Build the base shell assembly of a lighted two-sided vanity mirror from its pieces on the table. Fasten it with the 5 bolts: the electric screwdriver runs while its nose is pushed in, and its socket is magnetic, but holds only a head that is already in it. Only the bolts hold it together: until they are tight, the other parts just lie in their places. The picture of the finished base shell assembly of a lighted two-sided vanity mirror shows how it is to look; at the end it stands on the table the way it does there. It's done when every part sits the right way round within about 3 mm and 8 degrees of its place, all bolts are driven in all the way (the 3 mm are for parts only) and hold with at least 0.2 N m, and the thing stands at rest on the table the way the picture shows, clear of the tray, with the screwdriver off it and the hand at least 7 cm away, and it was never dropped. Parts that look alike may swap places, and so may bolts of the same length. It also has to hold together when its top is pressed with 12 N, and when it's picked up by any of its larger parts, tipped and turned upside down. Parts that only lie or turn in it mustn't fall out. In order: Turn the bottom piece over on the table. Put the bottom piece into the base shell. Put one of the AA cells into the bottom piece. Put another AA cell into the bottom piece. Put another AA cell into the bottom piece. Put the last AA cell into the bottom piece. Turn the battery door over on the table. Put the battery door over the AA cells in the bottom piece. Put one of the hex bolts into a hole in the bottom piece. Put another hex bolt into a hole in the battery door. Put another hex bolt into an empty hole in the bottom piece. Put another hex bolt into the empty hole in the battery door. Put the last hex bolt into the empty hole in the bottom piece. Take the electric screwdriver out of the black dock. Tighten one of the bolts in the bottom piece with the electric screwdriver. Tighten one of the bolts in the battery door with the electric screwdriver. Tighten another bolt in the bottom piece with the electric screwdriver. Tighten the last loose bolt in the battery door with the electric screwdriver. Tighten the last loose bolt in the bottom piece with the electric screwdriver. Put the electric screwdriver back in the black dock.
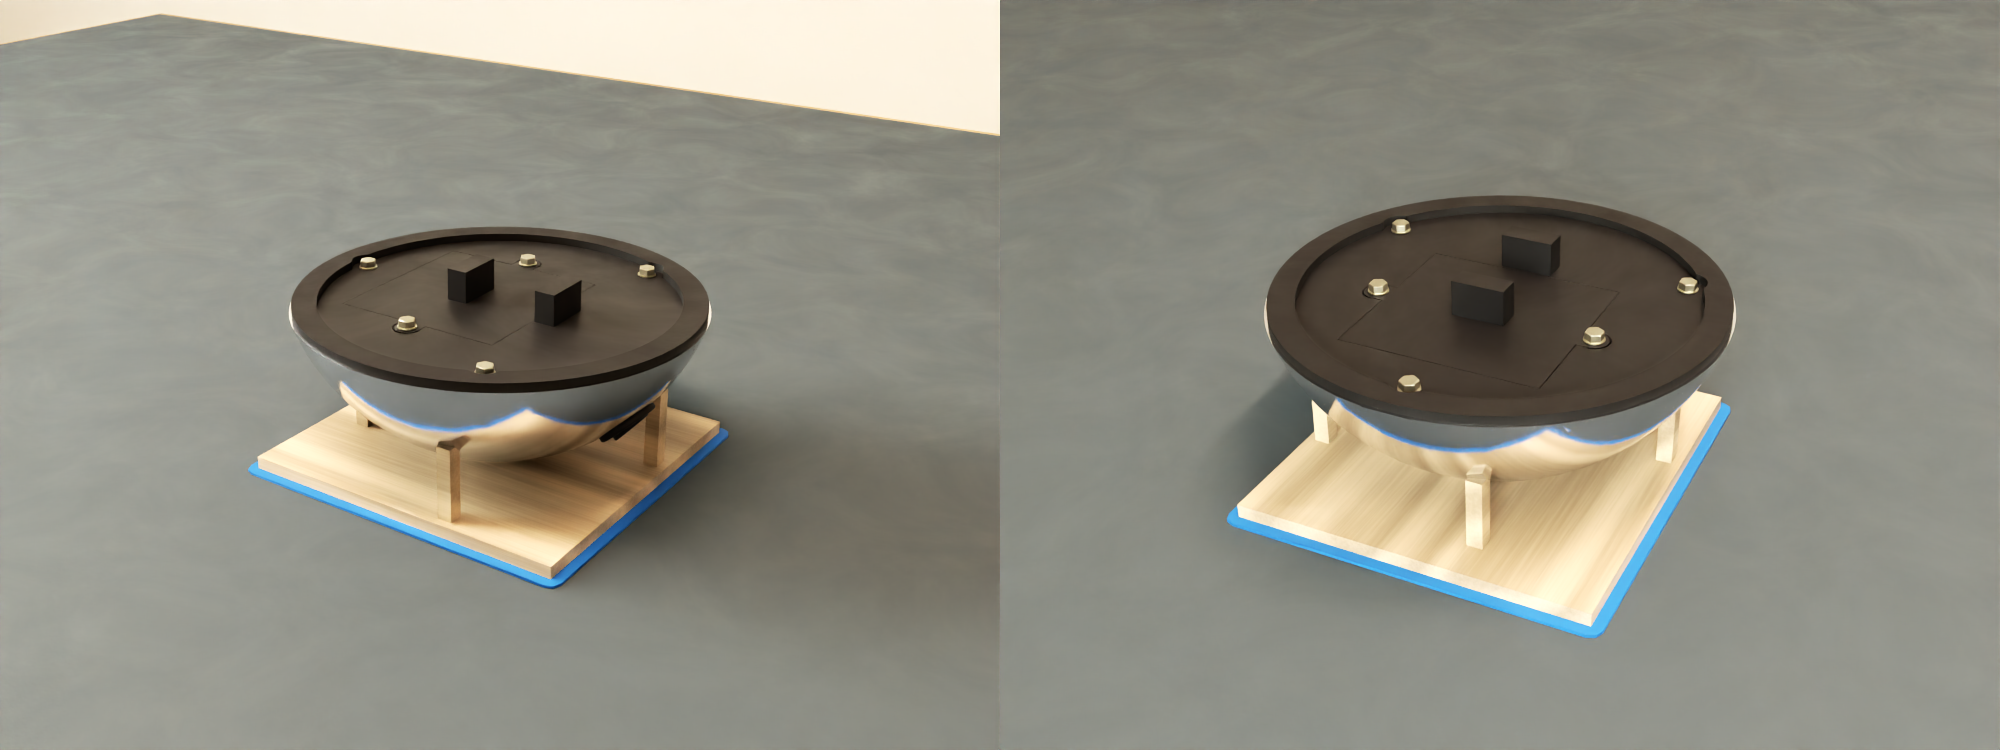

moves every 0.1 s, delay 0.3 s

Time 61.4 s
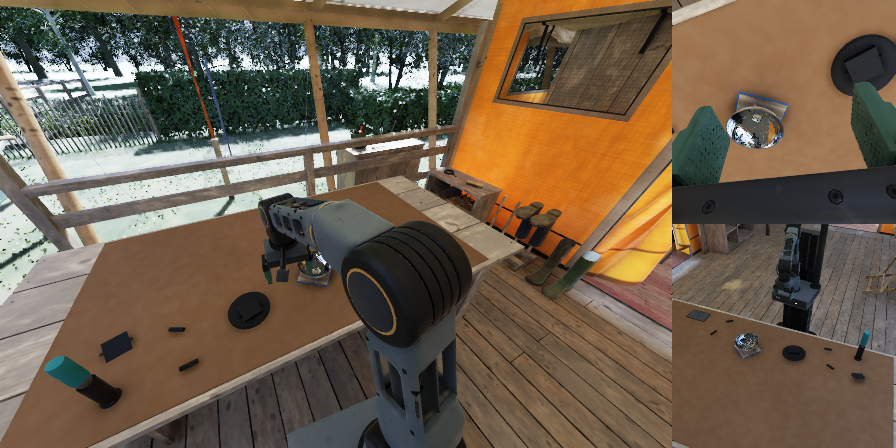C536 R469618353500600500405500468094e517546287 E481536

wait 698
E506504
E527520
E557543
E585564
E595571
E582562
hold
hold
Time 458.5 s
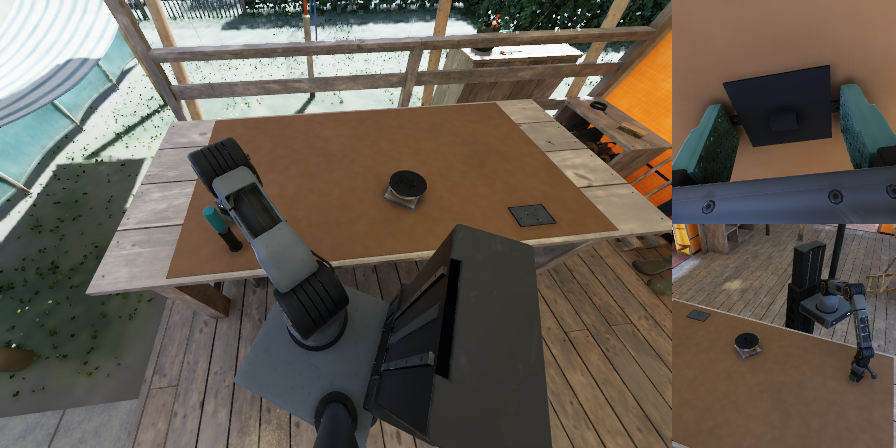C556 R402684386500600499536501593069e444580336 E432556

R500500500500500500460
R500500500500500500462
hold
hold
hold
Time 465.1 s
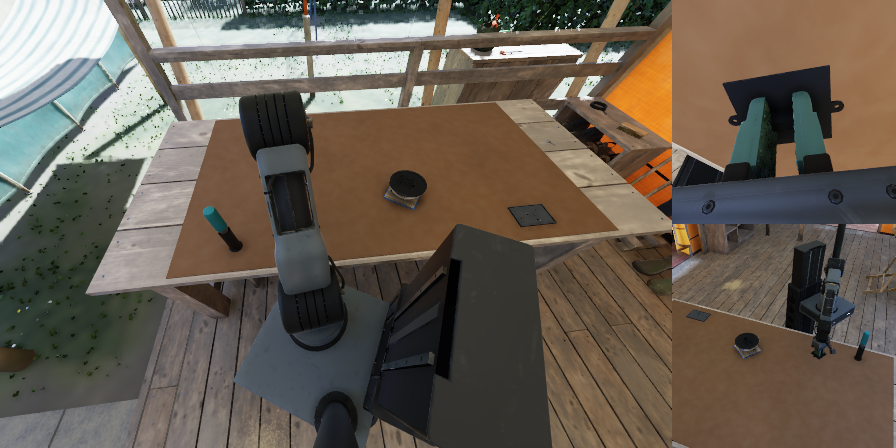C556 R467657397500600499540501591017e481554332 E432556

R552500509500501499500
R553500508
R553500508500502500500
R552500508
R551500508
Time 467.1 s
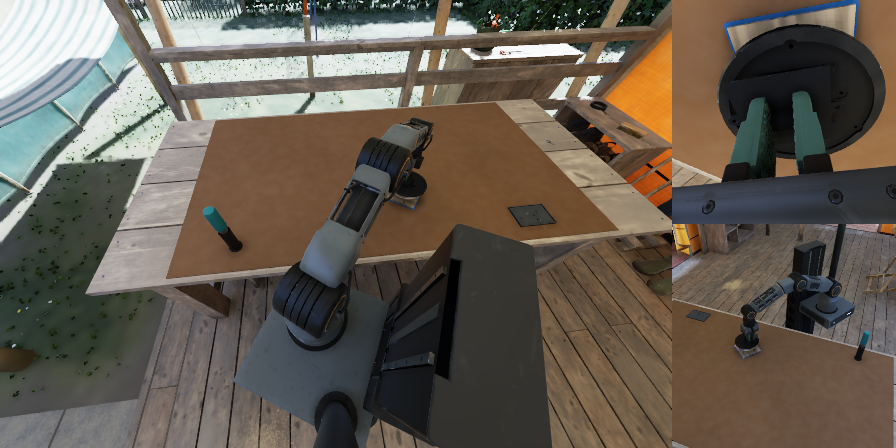C556 R568661414499600500548501588017e527588344 E432556

hold
hold
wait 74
R502504500499501502500
R503507500499502505500
R503510499
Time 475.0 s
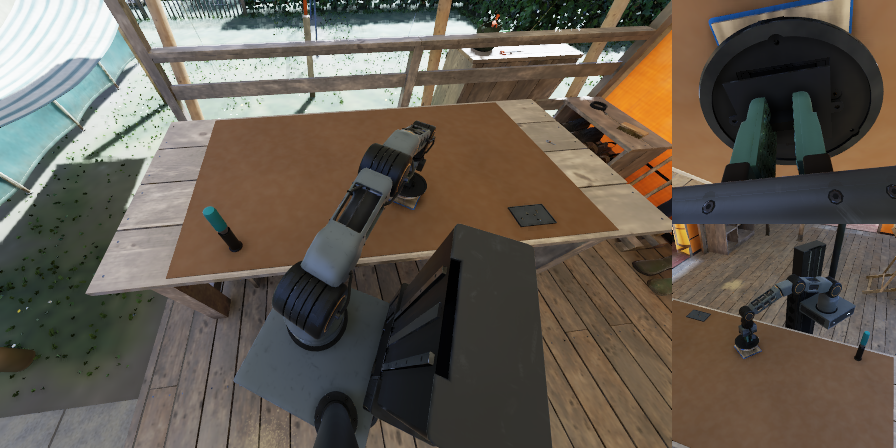C556 R569664414499600500548500588017e528589345 E432556

R501508499500500502500
R500506500
R500505500
R501503500
R501501500
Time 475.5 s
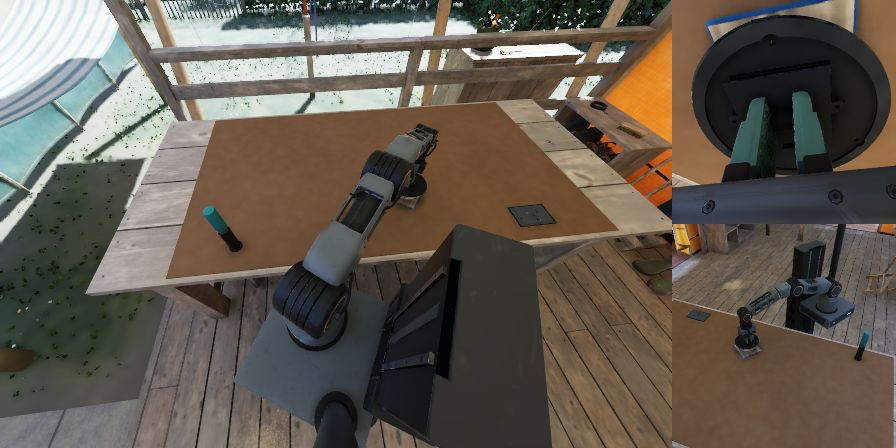C556 R570667414494600499549504587017e530595345 E432556

R502501501
R502500501
R502500501
R503501501
R503502501501500498500
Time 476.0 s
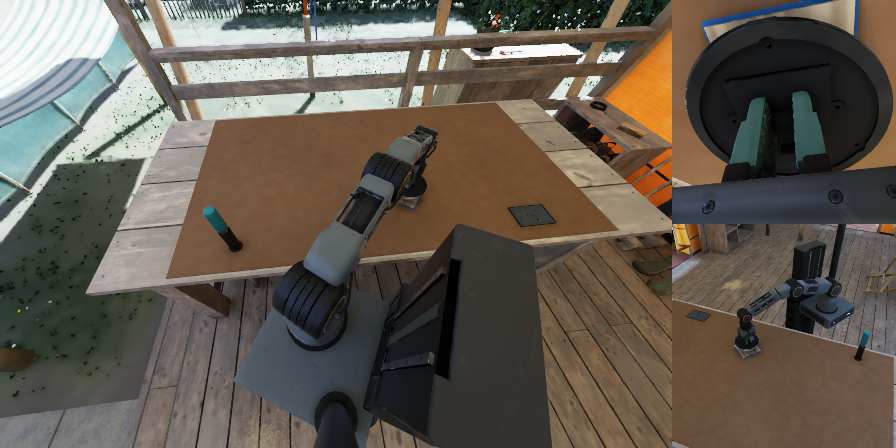C556 R571668414494600499549504587017e530596346 E432556

R502503501501500497500
R502503501501500497500
R502504500501500497500
R502504500500500497500
R501504500499500497500
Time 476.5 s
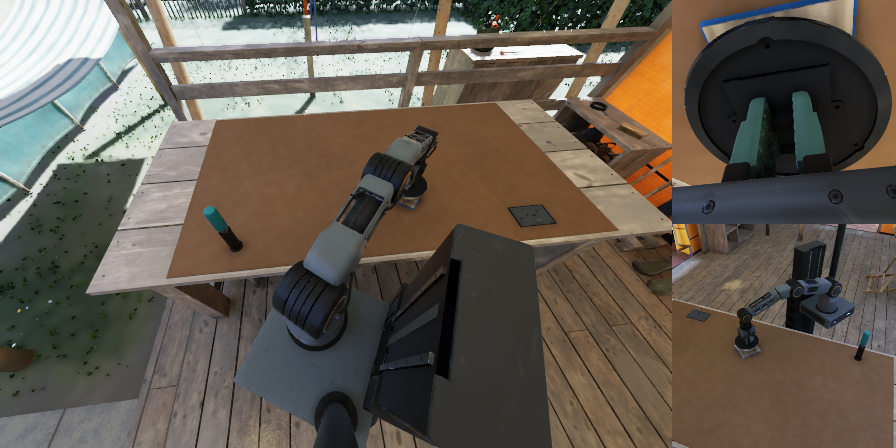C556 R571668414496600500549502587017e530595346 E432556

hold
hold
R500503500
hold
R500502500
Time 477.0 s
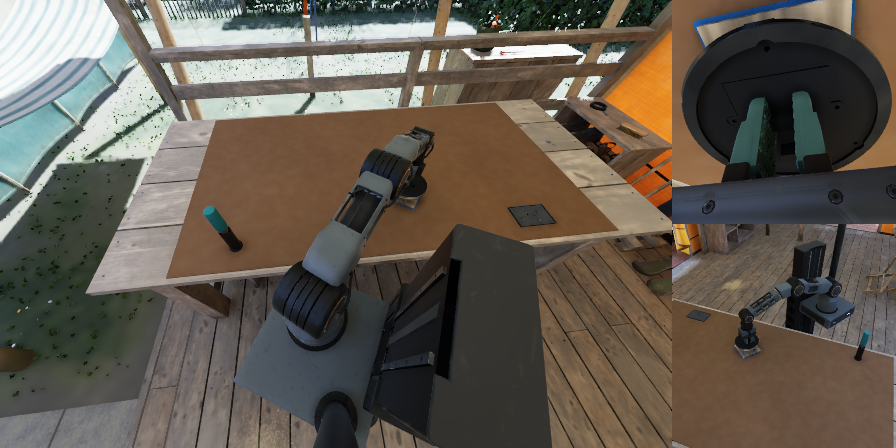C556 R571668414500600500549500587017e529593346 E432556

hold
R500501500
hold
hold
hold
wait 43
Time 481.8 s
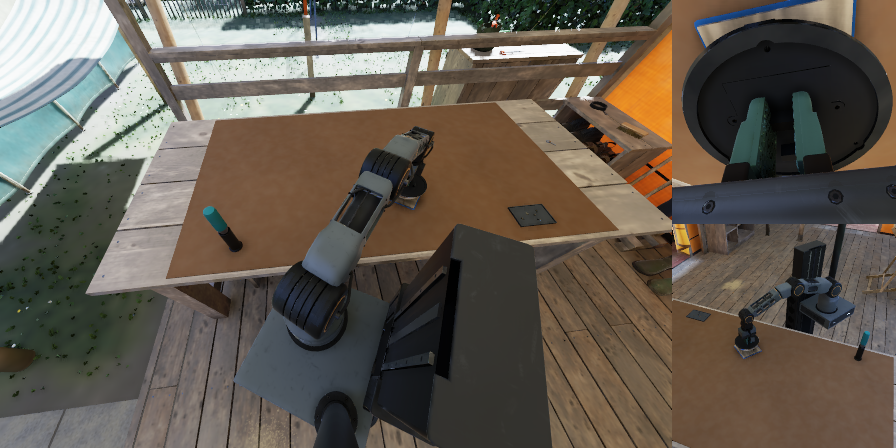C556 R571669414500600500549500587017e528593346 E432556

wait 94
R500501500500500500514
hold
hold
hold
hold
hold
hold
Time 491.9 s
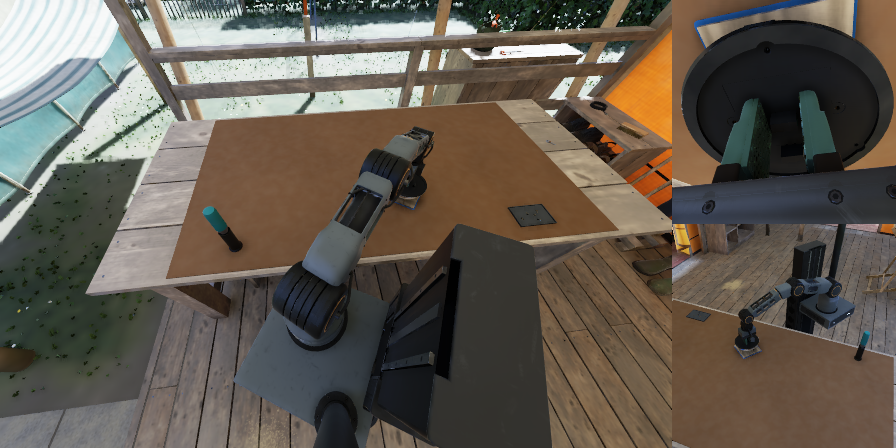C556 R571669414500600499549501587031e528593346 E432556

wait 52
R500496500
R499488499
R492484495500498500540
R479486488501494501540
R466490481501491502540
R458494476501488503540
R456497473500487503540
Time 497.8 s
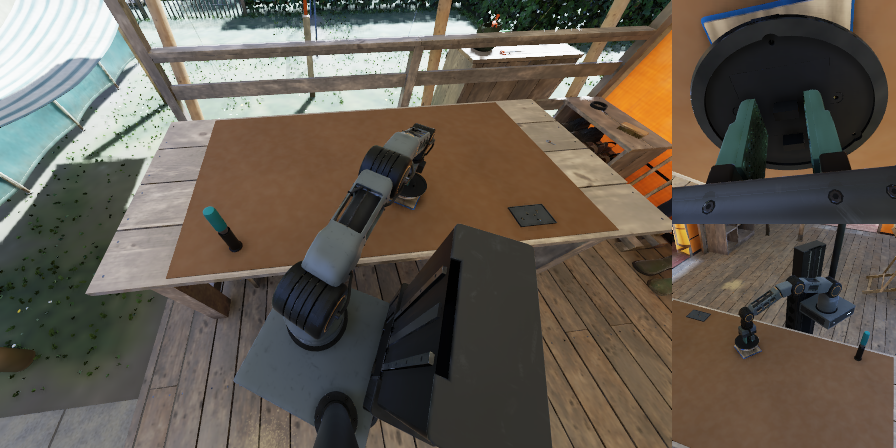C556 R568664413500600500547500588031e526585344 E432556

R455499473500487503540
R454499473501487503540
R453499472501487503537
R453499472500487503500
R454500473500488503500
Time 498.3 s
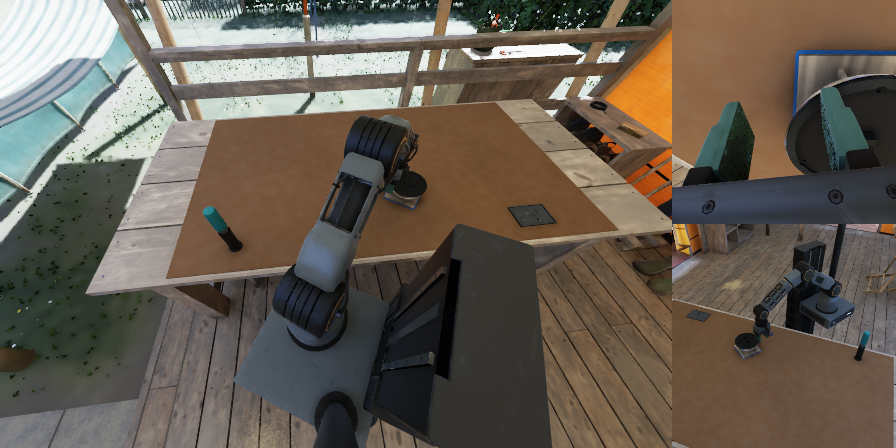C556 R547662400495600501527500596062e516564335 E432556

R454501474500488504500
R454500473499487504500
R454499473499487503500
R453499472500488503500
R453500472500488503500
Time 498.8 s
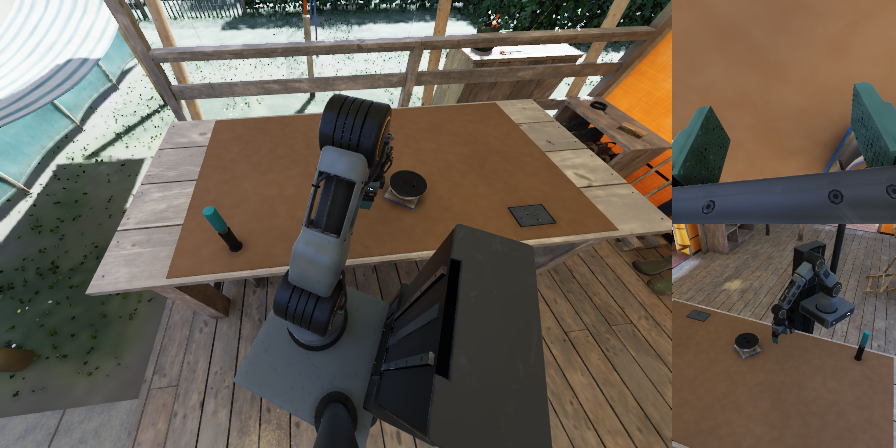C556 R523662385490599501505500600094e505553328 E432556

R453500472499488503500
R453499472499488503500
R454499473499488503500
R455500473499488503500
R455500474499488503500
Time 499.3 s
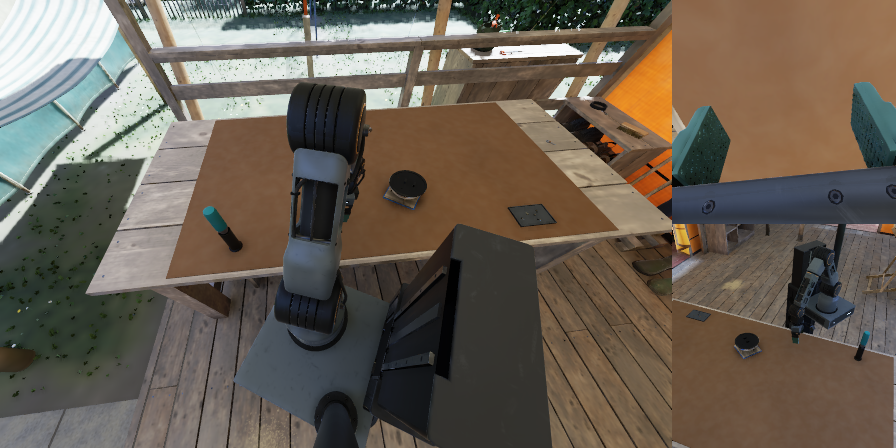C556 R498662370486599497483500599094e495545319 E432556

R455499473499488503500
R454499472499488503500
R454499473499488503500
R454499473499488502500
R454498474499489502500
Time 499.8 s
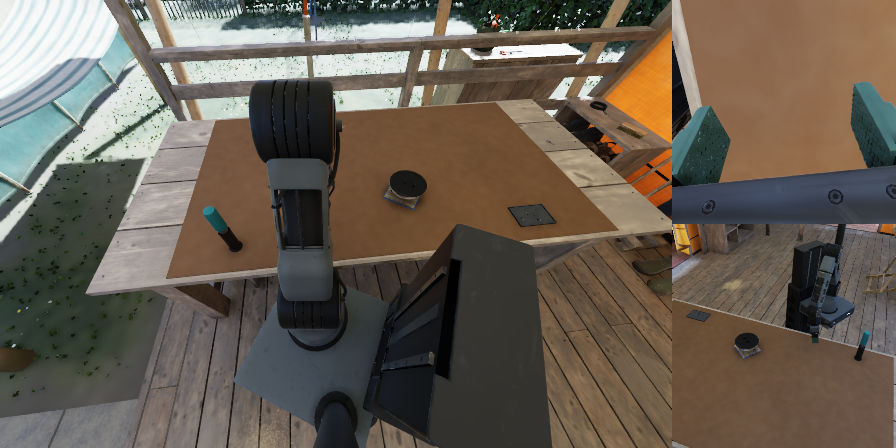C556 R475662356483598493462500593094e486542312 E432556

R454498474498489503500
R454498473498488503500
R455499472498488502500
R454500472498489502500
R453500473498489502500
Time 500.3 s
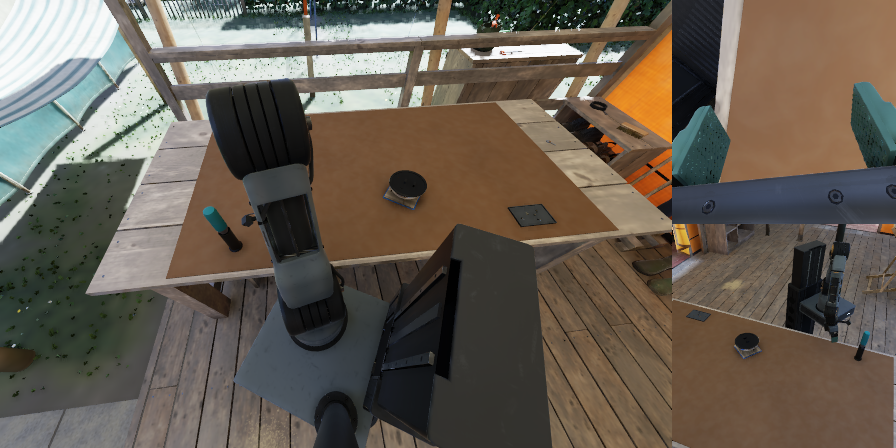C556 R452661342482597487443500583094e477540306 E432556

R453499474499489502500
R454498473499489502500
R454498473498489502500
R453499473498489502500
R452500473498489502500
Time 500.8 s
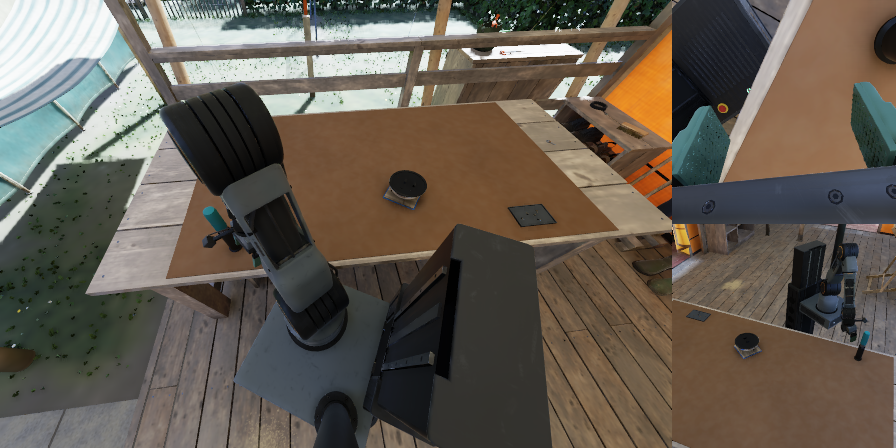C556 R429661327483597482428500569094e467541302 E432556

R452500472498489502500
R452499472498489501500
R452499472498489501500
R454498474498489501500
R457498475499490501500
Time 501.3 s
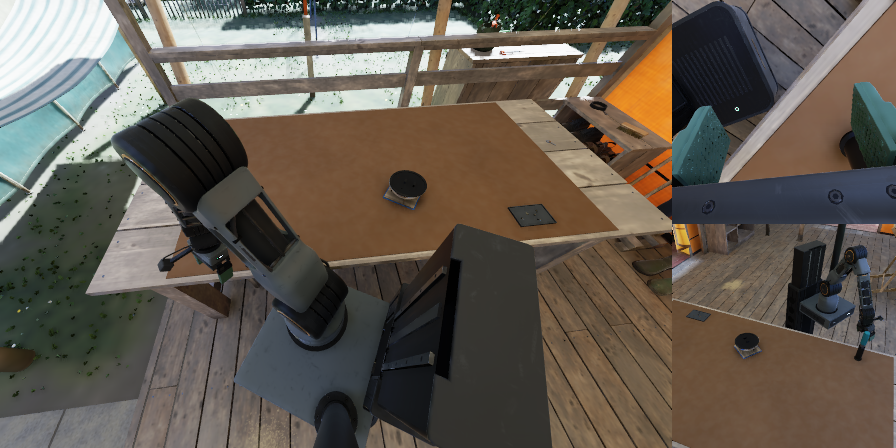C556 R405661312485596476415501553094e455545299 E432556

R462499478499491501500
R469500482499493501500
R476500487499495501500
R482499490499496501500
R487500493
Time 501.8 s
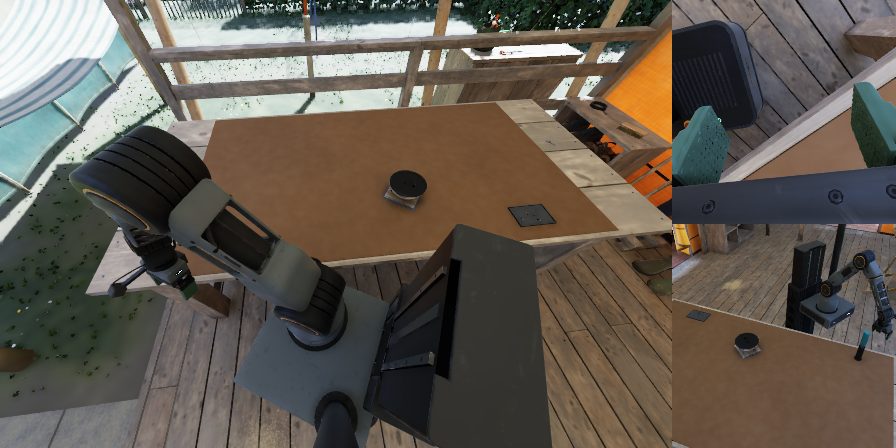C556 R384660299490595472407501537094e444551295 E432556

R494500497500499500500
hold
hold
hold
hold
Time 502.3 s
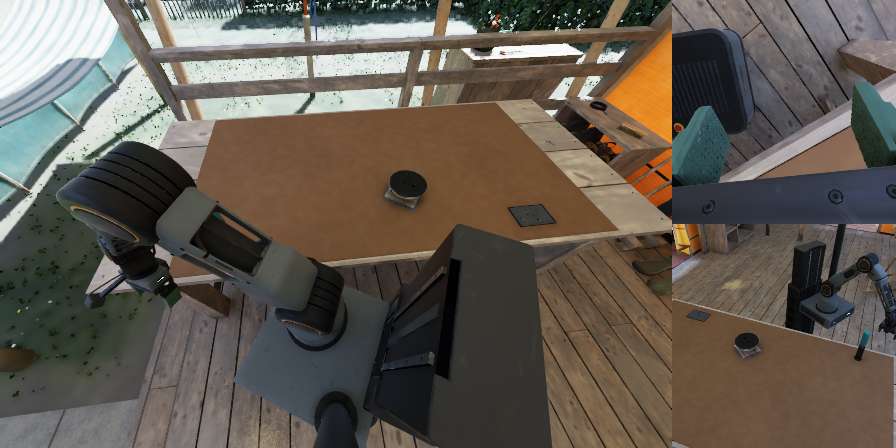C556 R378660295491595471405501533094e441553294 E432556

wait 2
R500500501 B498500498
R500500504 B492500491
R502500509500502500500 B482500480
R504500516500504500500 B472501469
R505499520500505500500 B463501459
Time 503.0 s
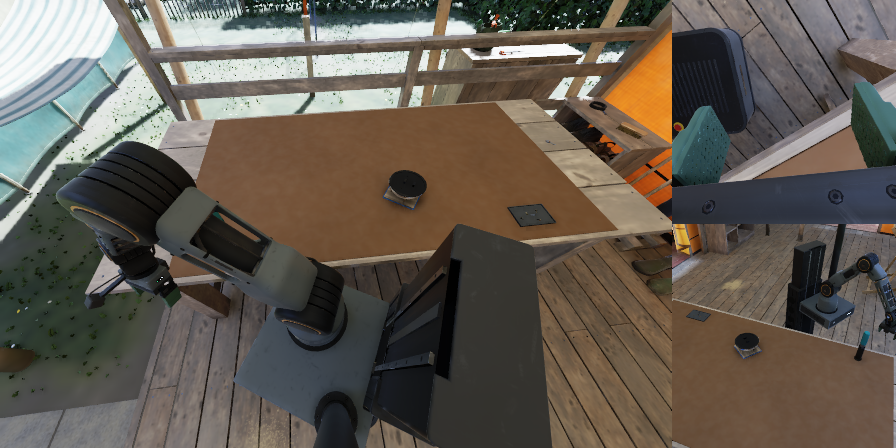C556 R378660296491595471405501533094e441553294 E432556

R505499521500505500500 B455502450
R506499520500504500500 B448503443
R506500519500504501500 B442504435
R505500516500504501500 B436504431
R504500513500503500500 B432505428
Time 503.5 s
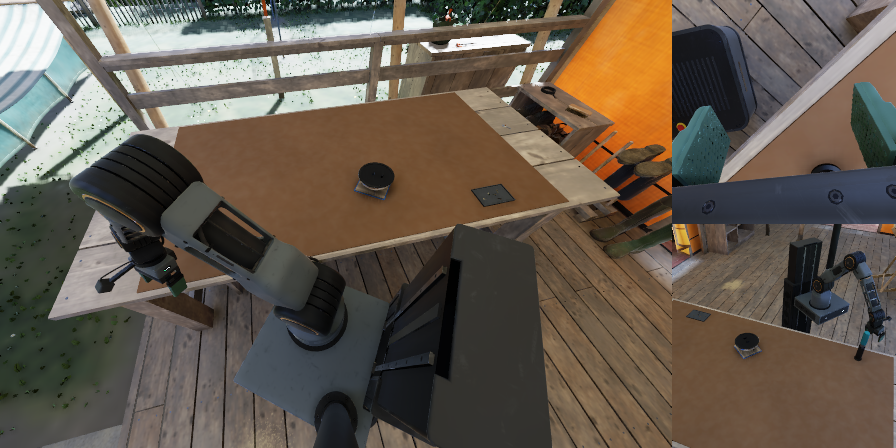C556 R380660305489595471408501540094e442553298 E432556

R504500510500502500500 B428505424
R503500509500502500500 B428505423
R502500505 B427505423
R501499502 B429505423
R500500500 B431505426
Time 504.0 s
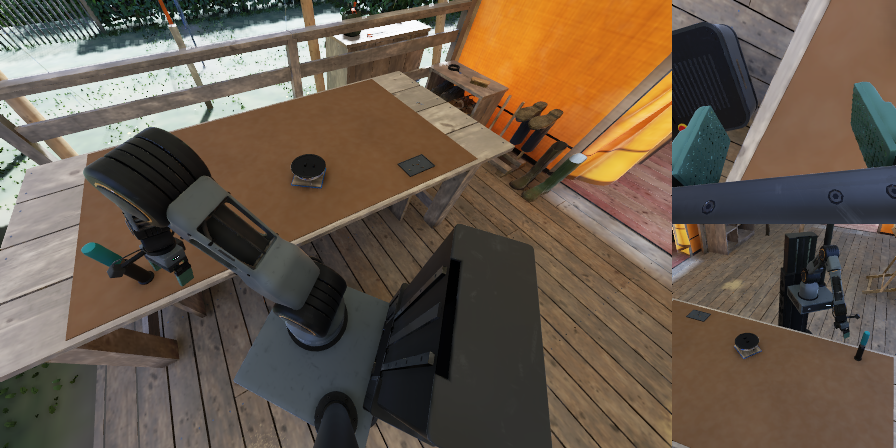C556 R382660312486595471410501544094e443553301 E432556

R498500497 B436505430
R497501493500499500500 B441504436
R496500489500497500500 B447503444
R495500485500496500500 B454503453
R495500483501496500500 B462502460
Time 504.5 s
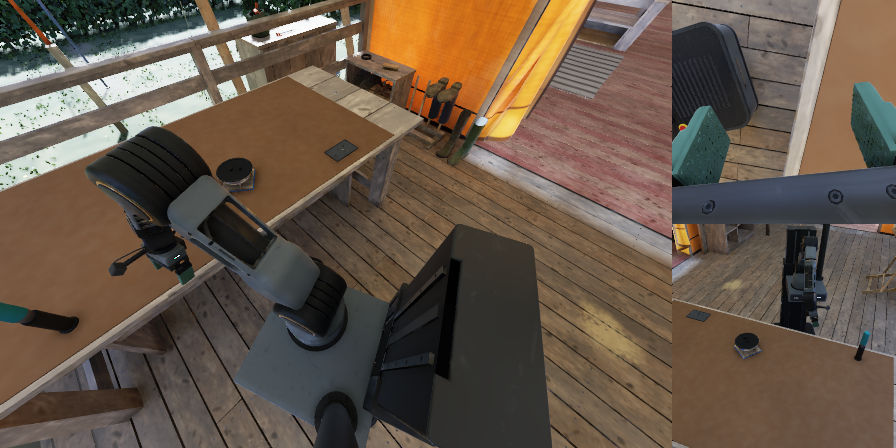C556 R381660312486595471410501544094e443553301 E432556

R495500483500497500500 B471502470
R494501480500496500500 B481501482
R494501479500495499500 B490501490
R495500480500495499500 B499501495
R497500487 B505501489
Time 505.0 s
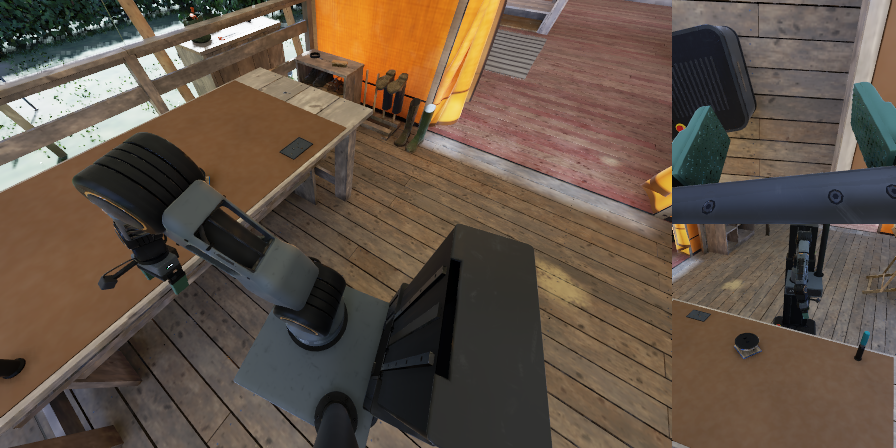C556 R379660303488595471408500538094e441553298 E432556

R499500499500500500500 B511501480
R501500510500502500500 B515500468
R502500517500504500500 B520500460
R504500519500505500500 B524499451
R504500517500504500500 B528499446
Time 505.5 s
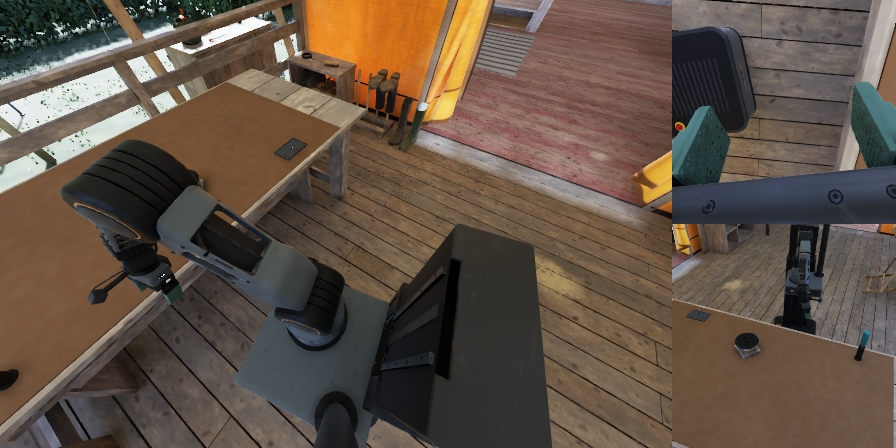C556 R378660299490595471406501535094e441553296 E432556

R504500515500503500500 B532498437
R503500514500503500500 B536498431
R503501515500504500500 B539497424
R503501514 B542497421
R503500511500503500500 B544496417
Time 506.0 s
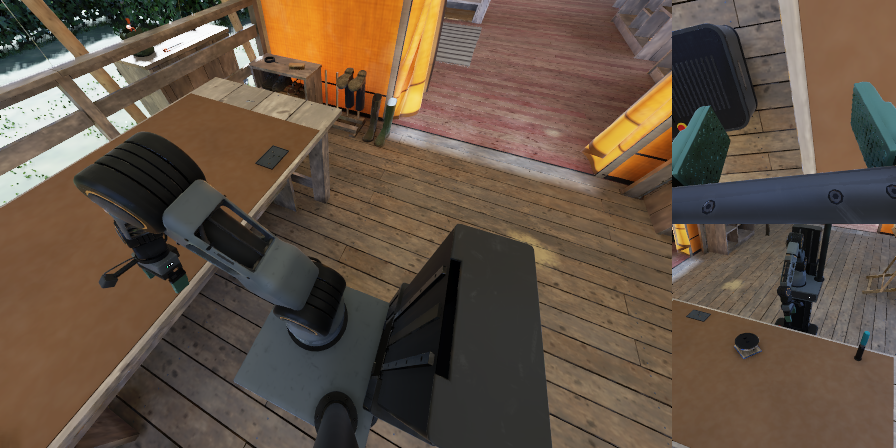C556 R380660307488595472409501541094e442553299 E432556

R502500508 B546496414
R503500508500502500500 B548495411
R502500506 B548495412
R502499503 B549495411
R500500501 B548495413
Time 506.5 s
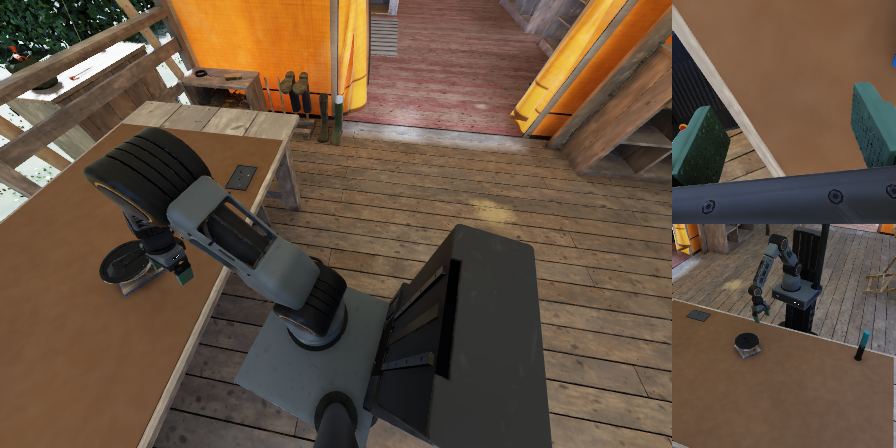C556 R381660313487595472411501546094e443553302 E432556

B549495414
R499500499 B547495417
R499500496 B546496421
R499500494500499500500 B544496425
R498500493500498500500 B541496430
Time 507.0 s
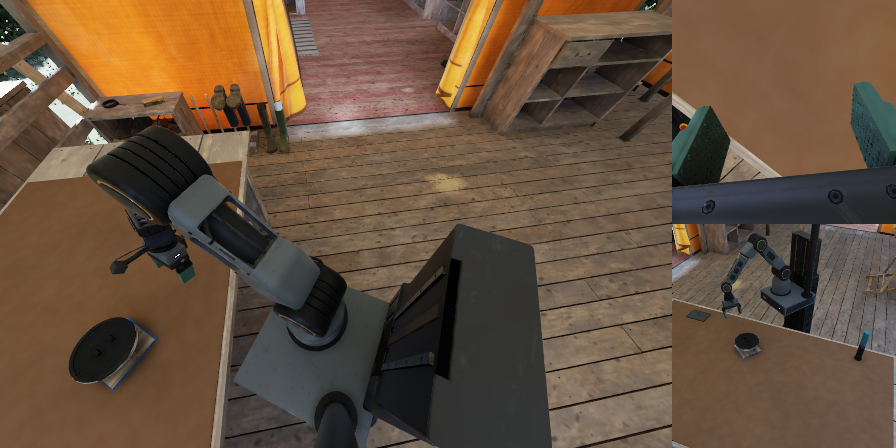C556 R382660313487595472411501546094e443553302 E432556

R498500493500498500500 B538496433
R498500492500498501500 B534497441
R498499489500497501500 B532497448
R497500487500497500500 B528498455
R497499487500497500500 B523498461
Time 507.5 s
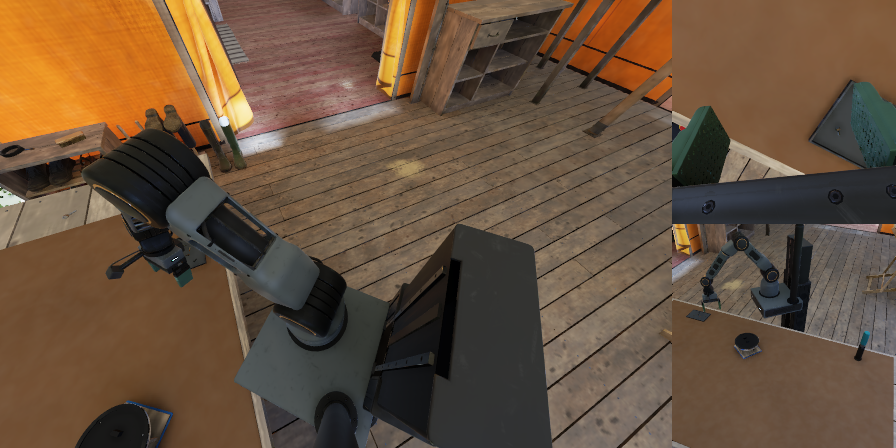C556 R381660310487595472410500544094e443553300 E432556

R497499486500496500500 B518498469
R498499486500496500500 B514499476
R497501486500497500500 B509499485
R497500484500497500500
R498499484500496500500
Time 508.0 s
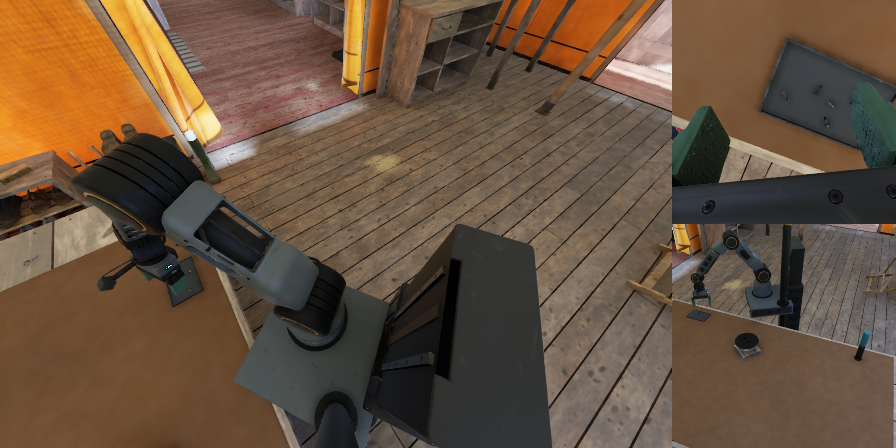C556 R379660303489595471407500538094e442553297 E432556

R498499488
R499500493500498500500
hold
R500500499
hold
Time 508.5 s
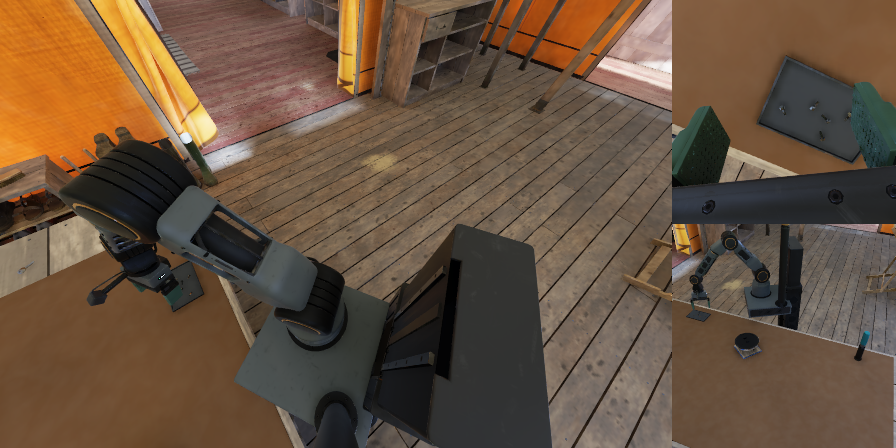C556 R378660297490595471406500533094e441553295 E432556

R500500499
R500500499
hold
hold
B500500500
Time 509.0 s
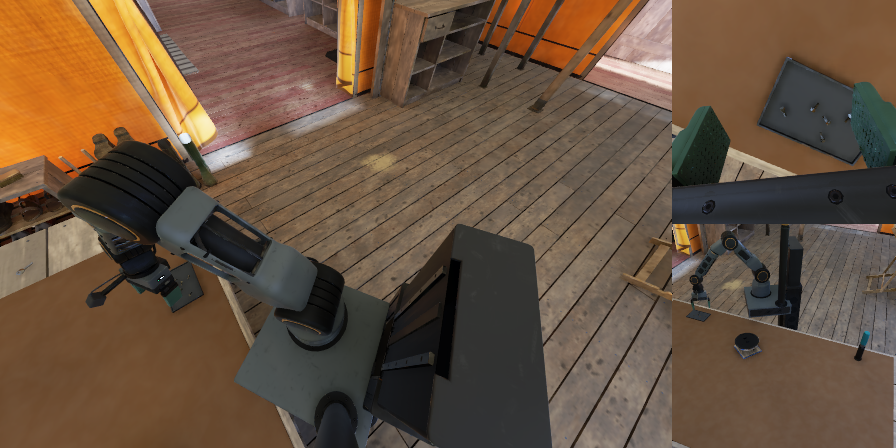C556 R378660296490595471406500533094e441553294 E432556

hold
E504500
E519500
E545500
E576500
E607500
E633500
E653500
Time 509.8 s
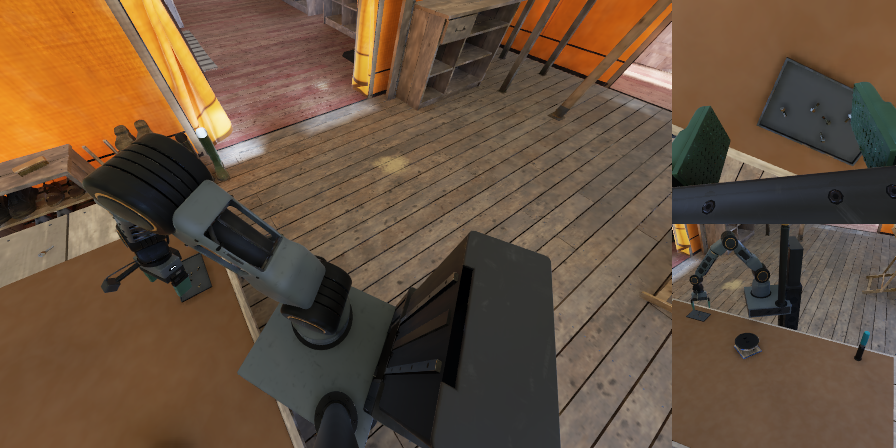C556 R388660313486595472411500546094e450553302 E440556

E665500
E668500
E662500
E648500
E627500
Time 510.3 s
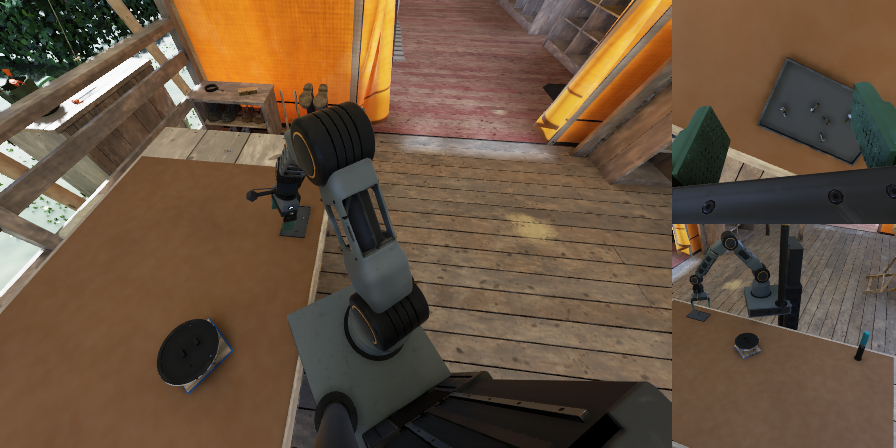C556 R478660369471595490469500595094e515553317 E485556

E599500
E566500
hold
hold
hold
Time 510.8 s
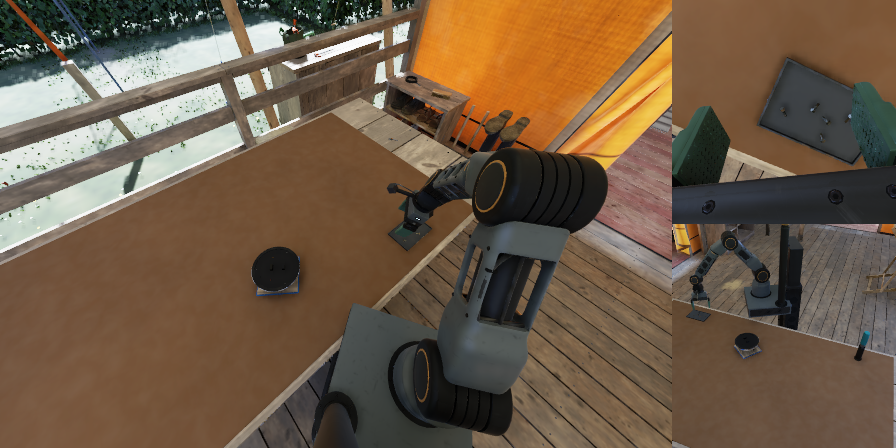C556 R565660355471595510532500595094e564553292 E522556

hold
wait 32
R500503499
R501509498
R501515498
R501518498500499500500
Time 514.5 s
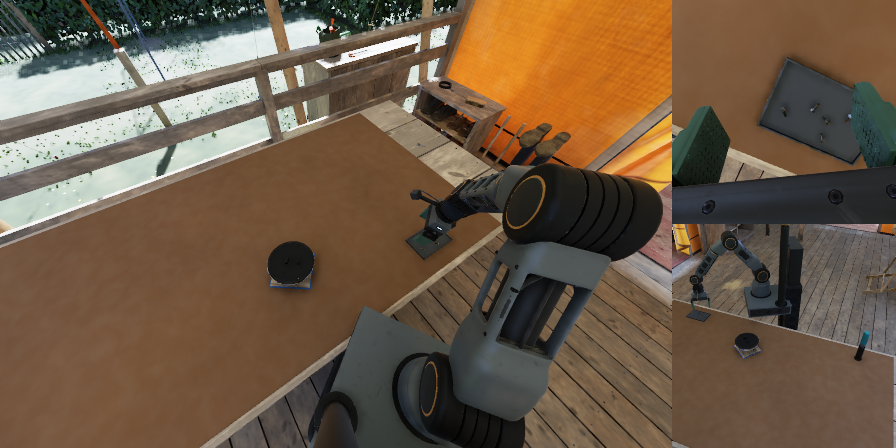C556 R572660351471595511537500593094e567553289 E525556

R501516498
R501512498
R501507499
R500503499
hold
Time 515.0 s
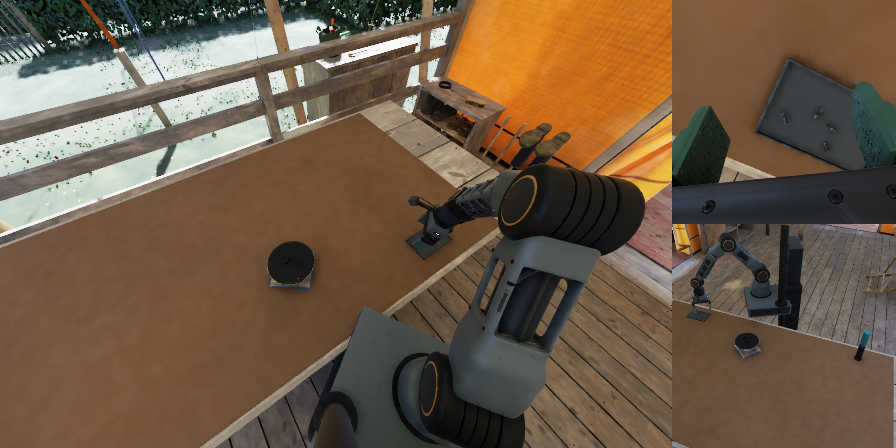C556 R572668350471595511536501593094e569556292 E525556

hold
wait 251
R500500500500500500460
R500502499500498500460
R501505498500496501460
R501507497500494501460
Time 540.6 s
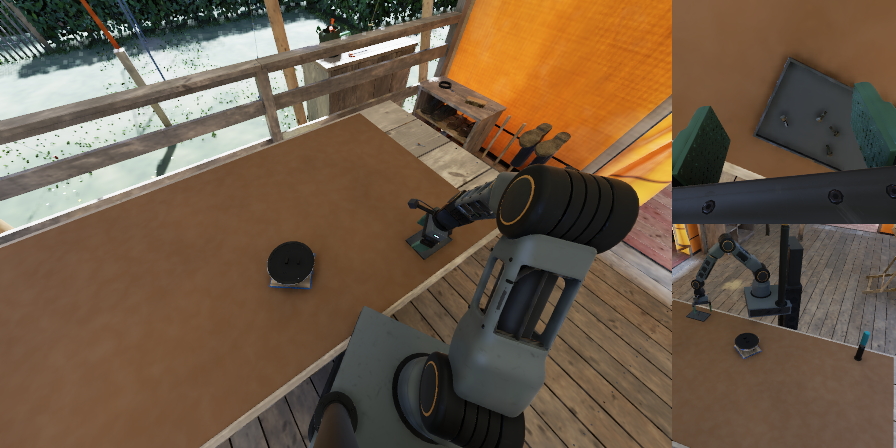C556 R572669350471595511536500593094e569557292 E525556

R501507497500493501460
R501508496500493500460
R502508496500493500460
R502508496500493500460
R501507497500493500468
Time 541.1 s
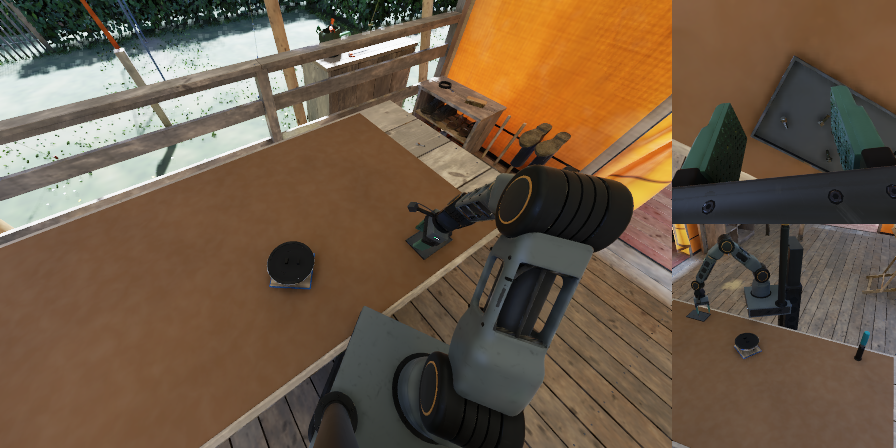C556 R573672349469595508528501596056e570559294 E525556

R501508497500493500500
R501508497500493501500
R502508497500493501500
R502507496500493500500
R501509497500495500500
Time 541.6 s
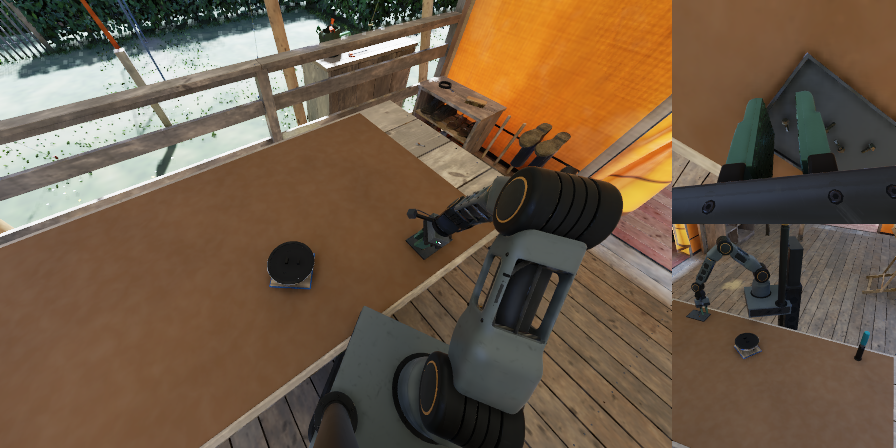C556 R573676347468595504516501599012e572562296 E525556

R500510498
R500509499500499500500
R500506500
R501504500
R501503500
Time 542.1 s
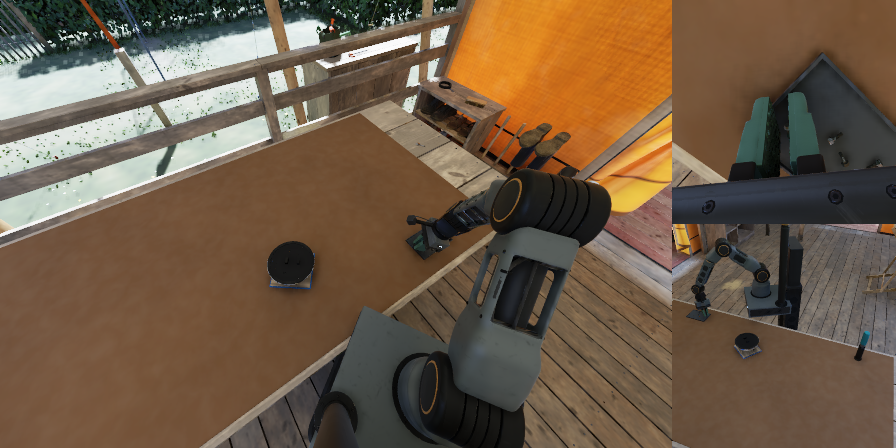C556 R574681345467594502507501600011e573565298 E525556

R500502500
hold
hold
hold
hold
